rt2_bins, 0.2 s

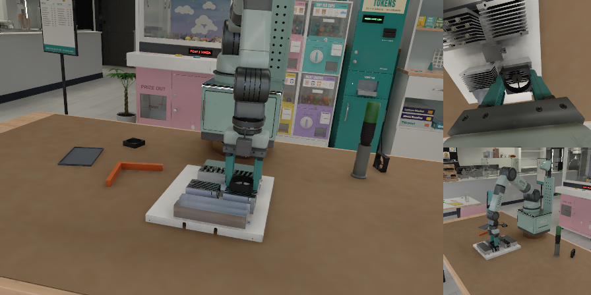R 454 71 83, 0 0 -100, 1 100 0, 52. Camera 1210 152 428, -93 -17 -33, -20 98 7

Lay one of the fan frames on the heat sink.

0 128 128 125 128 128 128 140
